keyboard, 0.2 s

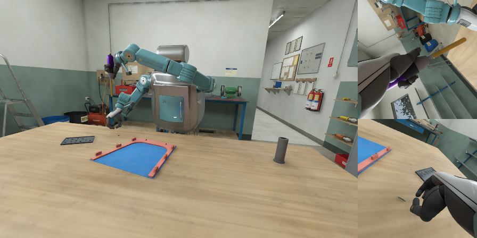R -383 321 965, 19 96 -21, -68 -2 -73, 0, tips 17 36 106, 18 57 108, 6 43 74. L -423 -28 909, -92 36 -17, 17 -3 -98, 0, tips 66 -95 79, 21 -30 77, 5 -27 63. Base. Camera 353, 1 24 97, 100 -4 0

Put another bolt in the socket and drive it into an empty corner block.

R> d1 f2 w1 q1
